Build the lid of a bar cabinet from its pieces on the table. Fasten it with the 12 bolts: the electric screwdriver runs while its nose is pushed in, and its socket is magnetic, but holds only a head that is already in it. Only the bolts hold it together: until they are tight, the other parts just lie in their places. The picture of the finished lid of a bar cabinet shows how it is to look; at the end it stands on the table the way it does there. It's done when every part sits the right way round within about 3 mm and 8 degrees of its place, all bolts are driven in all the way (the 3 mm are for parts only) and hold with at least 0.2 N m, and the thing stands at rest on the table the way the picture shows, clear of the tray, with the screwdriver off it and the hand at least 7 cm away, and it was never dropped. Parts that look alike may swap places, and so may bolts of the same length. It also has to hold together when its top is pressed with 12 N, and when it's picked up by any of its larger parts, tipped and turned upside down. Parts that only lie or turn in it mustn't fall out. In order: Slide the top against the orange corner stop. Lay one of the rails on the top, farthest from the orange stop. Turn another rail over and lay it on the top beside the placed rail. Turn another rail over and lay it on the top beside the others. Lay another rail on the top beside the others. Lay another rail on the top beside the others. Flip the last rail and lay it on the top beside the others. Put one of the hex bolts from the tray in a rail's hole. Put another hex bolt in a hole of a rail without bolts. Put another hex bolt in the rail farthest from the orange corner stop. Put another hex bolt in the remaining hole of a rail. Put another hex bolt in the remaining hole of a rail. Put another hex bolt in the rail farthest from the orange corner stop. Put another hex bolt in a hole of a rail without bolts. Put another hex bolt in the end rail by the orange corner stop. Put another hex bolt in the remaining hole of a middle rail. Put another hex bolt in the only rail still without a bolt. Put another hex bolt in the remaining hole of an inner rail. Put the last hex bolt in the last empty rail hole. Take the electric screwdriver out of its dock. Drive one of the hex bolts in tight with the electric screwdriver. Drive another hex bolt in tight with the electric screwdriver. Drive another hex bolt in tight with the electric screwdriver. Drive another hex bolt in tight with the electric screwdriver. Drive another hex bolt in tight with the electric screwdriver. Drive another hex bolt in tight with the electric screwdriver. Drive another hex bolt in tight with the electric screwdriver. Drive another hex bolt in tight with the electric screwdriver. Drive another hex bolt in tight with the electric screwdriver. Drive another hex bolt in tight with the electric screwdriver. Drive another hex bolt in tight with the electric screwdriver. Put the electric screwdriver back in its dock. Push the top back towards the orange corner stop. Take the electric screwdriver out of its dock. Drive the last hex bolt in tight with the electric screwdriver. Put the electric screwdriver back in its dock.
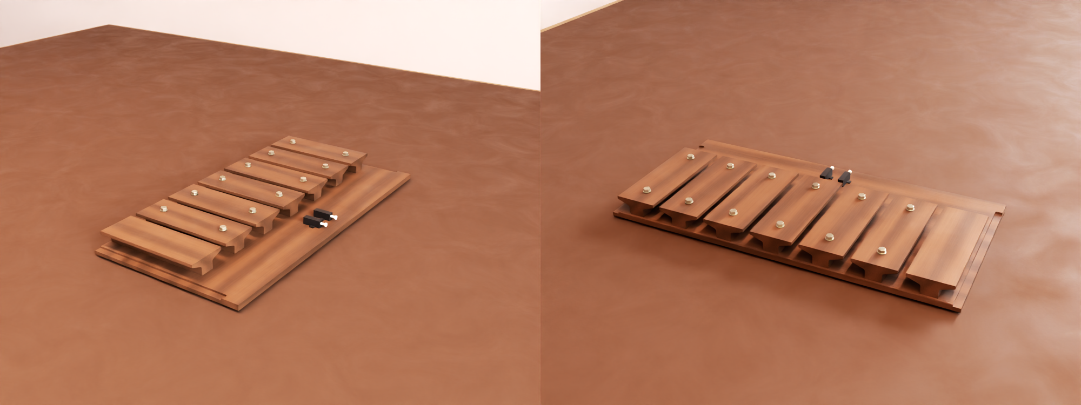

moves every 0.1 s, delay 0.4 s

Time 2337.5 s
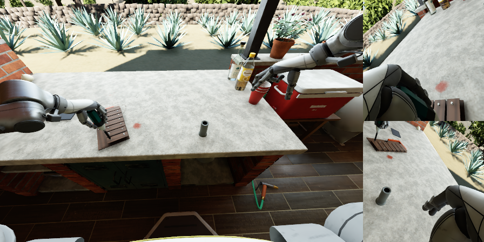C546 R587566356500600500421500562104t509490633i526612635m507612636r489543571e643509263 L406598343500600504452503412025t515471634i526432635m507428635r489433631e346528247

L500501499t493476492
L500502499t493476492
L501503499t493476492
L501504499t493476492
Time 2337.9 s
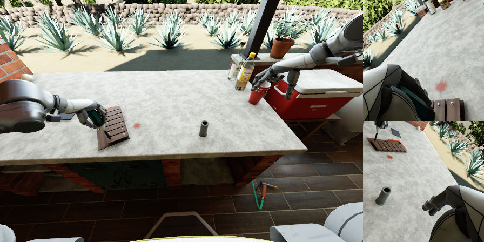C546 R587566356500600500421500562104t509490633i526612635m507612636r489543571e643509263 L406598343500600504452503413025t515471634i526431635m507428635r489433631e346528247

L500504499t493476492
L500504499t493476492
L500504499t493476492
Lt493476492
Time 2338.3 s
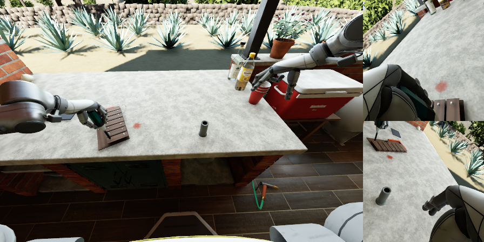C546 R587566356500600500421500562104t509490633i526612635m507612636r489543571e643509263 L407599343500600504452503413025t515471634i526431635m507428635r489433631e346528248

L499503499t493476492
L499503499t493476492
L500504499t493476492
Lt493476492
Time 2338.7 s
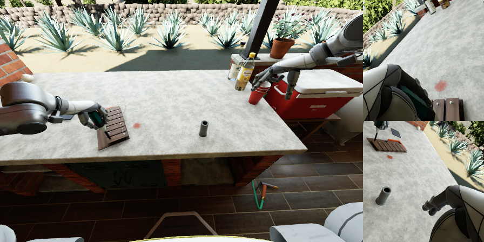C546 R587566356500600500421500562104t509490633i526612635m507612636r489543571e643509263 L407600343500600504452503412025t515471634i526431635m507428635r489433631e346528248

Lt493476492
Lt493476492
Lt493476492
Lt493476492
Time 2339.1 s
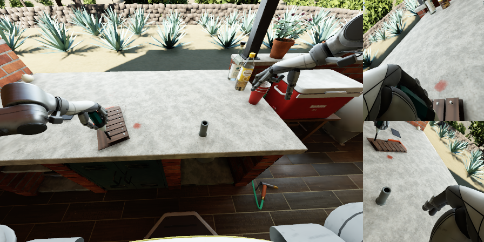C546 R587566356500600500421500562104t509490633i526612635m507612636r489543571e643509263 L407600343500600504452504412025t515471634i526431635m507428635r489433631e346528248

L499503498t493476492
Lt493476492
L500503499t493476492
L500503499t493476492
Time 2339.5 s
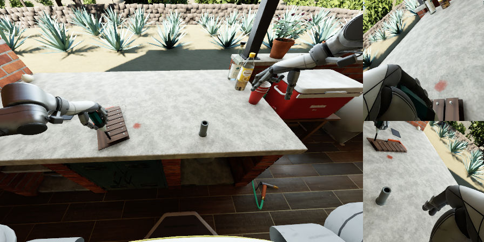C546 R587566356500600500421500562104t509490633i526612635m507612636r489543571e643509263 L407600343500600504452503412025t515471634i526431635m507428635r489433631e346529248

Lt493476492
Lt493476492
Lt493476492
L500503499t493476492
